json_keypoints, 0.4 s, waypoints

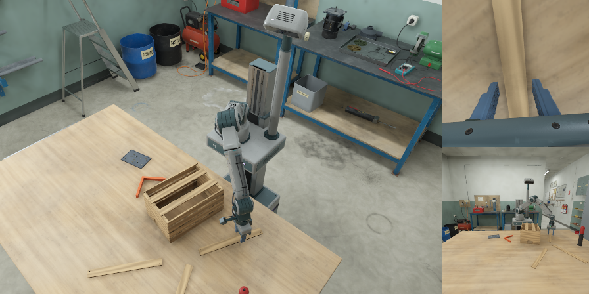R 492 384 31, 0 0 -100, -47 -88 0, 46. Base. Camera 1187 840 1351, -56 -47 -68, -66 75 2
{"arm": {"points": [491.9, 384.4, 151.0, 507.6, 413.5, 31.0, 476.6, 355.2, 31.0]}, "base": [0.0, 0.0, 0.000]}

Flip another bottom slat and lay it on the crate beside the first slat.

{"arm": {"points": [530.1, 363.6, 138.7, 545.5, 392.8, 18.7, 515.0, 334.3, 18.7]}}
